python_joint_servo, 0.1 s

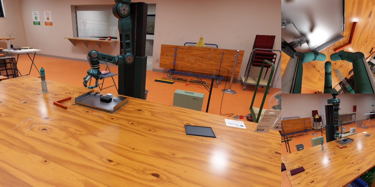R joints 38 -15 119 7 -112 9, 304 -159 89, 43 -32 -84, 56 -64 53, 15, tips 0 -16 137, 14 8 136, -14 8 136. Torso joints 753. Base. Camera 1257 692 494, -86 -38 -34, -41 91 5
arm.servo_j([0.671, -0.256, 2.084, 0.118, -1.952, 0.149])
arm.gripper.move(0.015)
arm.move_thumb(0.000, -0.016, 0.137)
arm.move_index(0.014, 0.008, 0.136)
arm.move_middle(-0.014, 0.008, 0.136)
torso.move(0.753)
base.move(0.000, 0.000, 0.000)

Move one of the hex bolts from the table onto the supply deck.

arm.servo_j([0.755, -0.223, 2.050, 0.260, -1.945, 0.393])
arm.move_thumb(0.000, -0.015, 0.137)
arm.move_index(0.014, 0.008, 0.137)
arm.move_middle(-0.014, 0.008, 0.137)
